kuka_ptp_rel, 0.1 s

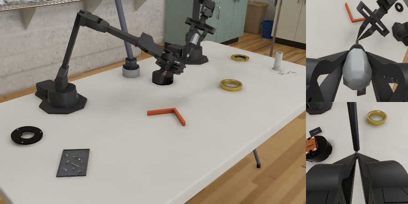R joints 44 21 93 52 44 100, 368 -16 125, -3 73 -68, 100 4 0, 2. L joints 43 7 82 25 66 -14, 361 85 252, 4 -57 -82, -79 -53 32, 33. Camera 1310 -1138 703, -63 63 -45, 70 71 2

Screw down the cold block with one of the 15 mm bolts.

R: PTP_REL {A1 0.03, A2 0.00, A3 -0.07, A4 -0.25, A5 0.00, A6 0.47}
R: GRIP(0.0)
L: GRIP(28.7)
